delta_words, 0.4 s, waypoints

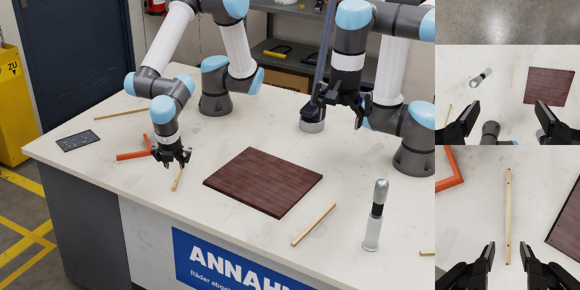R -164 944 1377, 4 94 34, 99 0 -12, 42. L 299 630 1103, 0 100 0, -84 0 54, 85. Camera 1026, -1 54 84, 100 2 0

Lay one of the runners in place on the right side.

R left 1 down 43 near 25 tipnear 19 tipleft 2 L right 0
